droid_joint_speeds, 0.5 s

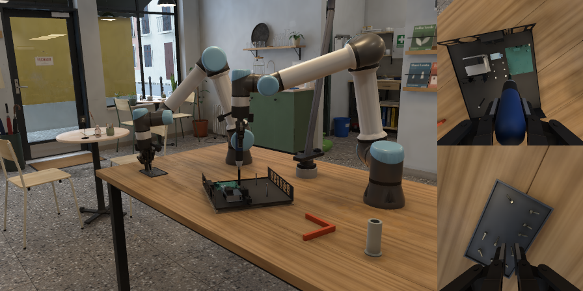R joints -35 18 118 132 93 -149, 528 -599 40, -8 0 -100, 91 40 -8, 12. L joints 43 10 98 109 90 5, 378 -53 226, 3 -2 -100, -61 -79 0, 32. Camera 1423 1108 567, -61 -76 -22, -78 63 -3

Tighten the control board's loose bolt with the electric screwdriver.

[-0.04, -0.03, 0.09, 0.15, -0.08, -0.13, 0.86, 0.00, 0.00, 0.00, 0.00, 0.00, 0.00, 1.00]
